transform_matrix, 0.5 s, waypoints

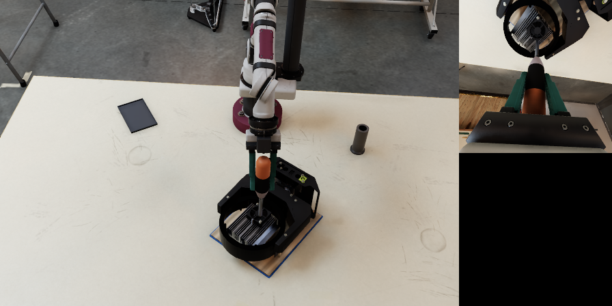R 512 32 264, 45 4 -89, -9 100 0, 35. Camera 1338 30 1267, -68 -6 -73, -9 100 0
matrix: -0.891 -0.086 0.446 0.512 -0.076 0.996 0.041 0.032 -0.448 0.003 -0.894 0.264; gripper: 0.035

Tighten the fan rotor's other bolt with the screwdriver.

matrix: -0.886 -0.087 0.456 0.520 -0.076 0.996 0.043 0.033 -0.458 0.003 -0.889 0.257; gripper: 0.000
